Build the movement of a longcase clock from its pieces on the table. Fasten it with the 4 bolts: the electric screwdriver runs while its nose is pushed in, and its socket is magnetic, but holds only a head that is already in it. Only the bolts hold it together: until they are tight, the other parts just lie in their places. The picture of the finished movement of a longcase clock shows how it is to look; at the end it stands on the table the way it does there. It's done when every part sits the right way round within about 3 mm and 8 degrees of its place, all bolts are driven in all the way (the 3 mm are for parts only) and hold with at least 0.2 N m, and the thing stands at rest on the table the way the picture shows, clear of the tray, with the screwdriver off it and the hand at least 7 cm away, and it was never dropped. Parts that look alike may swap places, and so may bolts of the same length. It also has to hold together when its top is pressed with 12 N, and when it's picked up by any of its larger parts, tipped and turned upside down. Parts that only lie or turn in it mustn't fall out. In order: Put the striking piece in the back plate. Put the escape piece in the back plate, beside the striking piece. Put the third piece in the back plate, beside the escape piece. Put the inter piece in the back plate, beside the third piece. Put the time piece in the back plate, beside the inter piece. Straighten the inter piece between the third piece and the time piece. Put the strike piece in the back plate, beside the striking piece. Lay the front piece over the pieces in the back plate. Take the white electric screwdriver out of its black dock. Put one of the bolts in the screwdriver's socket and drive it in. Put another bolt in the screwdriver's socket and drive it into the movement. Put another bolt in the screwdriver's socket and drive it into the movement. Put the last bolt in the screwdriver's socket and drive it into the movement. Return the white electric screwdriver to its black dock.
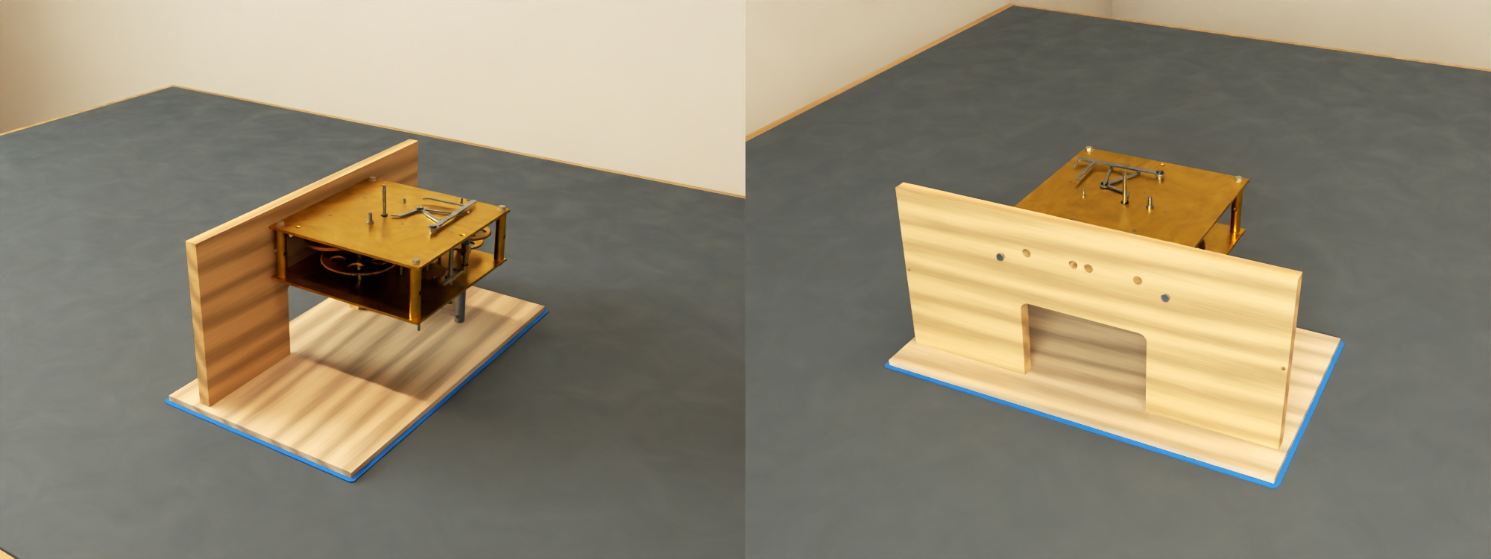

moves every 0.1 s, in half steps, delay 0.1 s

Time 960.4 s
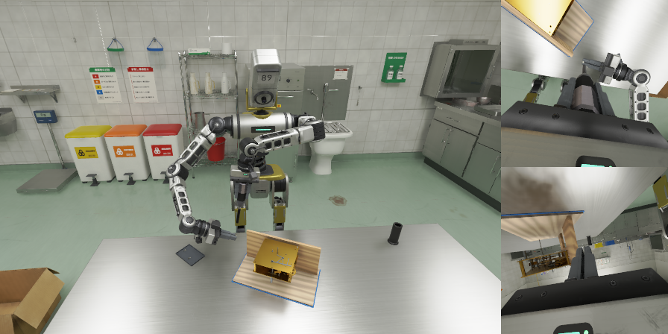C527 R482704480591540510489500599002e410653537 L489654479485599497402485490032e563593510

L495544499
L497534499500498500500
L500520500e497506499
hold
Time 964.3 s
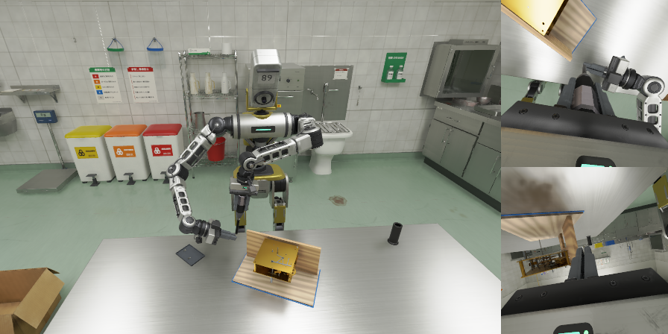C527 R482704480591540510489500599002e410654537 L488666479485599497402485489032e561599509

L498506508
L498506508
R500498500 L498506504
L498506501
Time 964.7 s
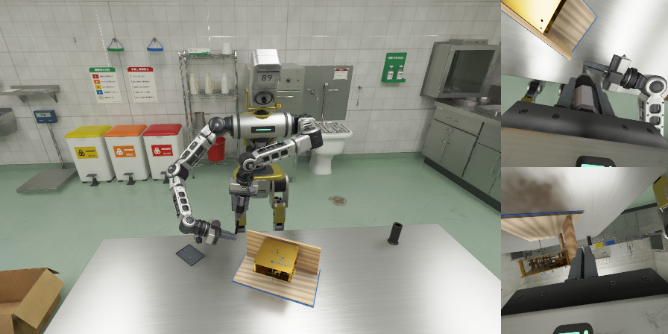C527 R482704480591540510489500599002e410654537 L487667480485599497402485489032e561600509

L500504500
L500502500
L500504500
R501500502 L498504501
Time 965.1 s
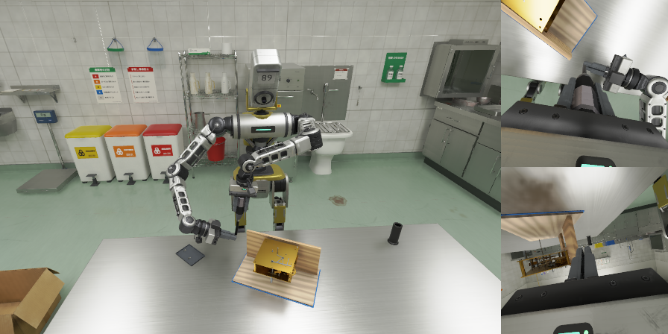C527 R482704480591540510489500599002e410653537 L487669480485599498402485489032e561601509

L498504501
L498506501
L498506501
L497506499
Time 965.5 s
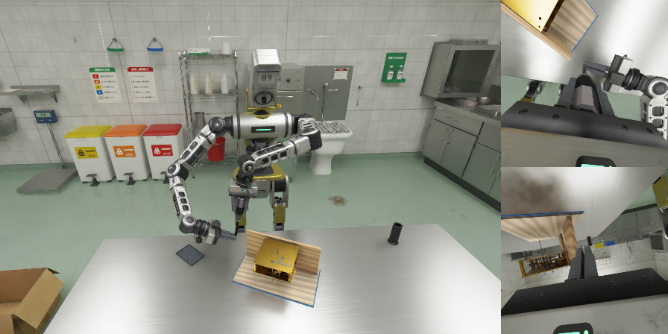C527 R482705480591541510489500599002e409653537 L487670480485599498402485489032e560601509

L496506500
L496506500
L496506500
hold
